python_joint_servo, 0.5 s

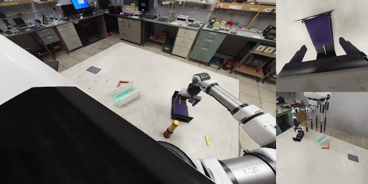R joints 54 92 -97 106 -89 83 -149, 731 -15 133, 0 0 -100, -35 94 0, 110. Torso joints 669. Base. Head 35 50. Camera 233 44 696, 53 37 -77, 57 -82 0
arm.servo_j([0.949, 1.610, -1.687, 1.842, -1.561, 1.445, -2.603])
arm.gripper.move(0.110)
torso.move(0.669)
base.move(0.000, 0.000, 0.000)
head.move(0.611, 0.872)

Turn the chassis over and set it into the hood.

arm.servo_j([0.952, 1.608, -1.694, 1.835, -1.565, 1.444, -2.616])
head.move(0.609, 0.872)
